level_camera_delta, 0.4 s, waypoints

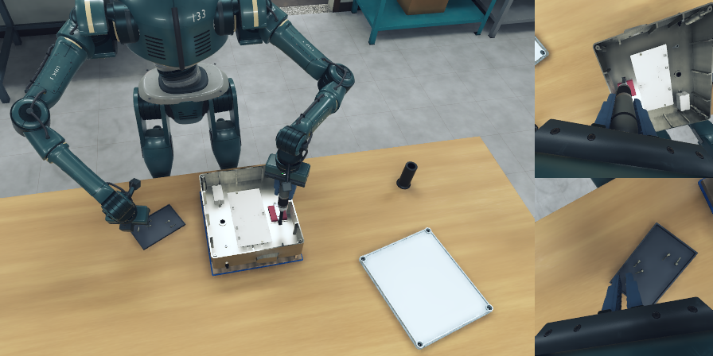R -345 1177 740, 1 94 35, 100 0 -1, 9. L 91 1021 751, -1 100 -2, -95 0 31, 30. Base. Camera 1978, 3 79 62, 100 -4 0

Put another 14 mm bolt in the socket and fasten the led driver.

R501507500500497500501 L501496501500500499470
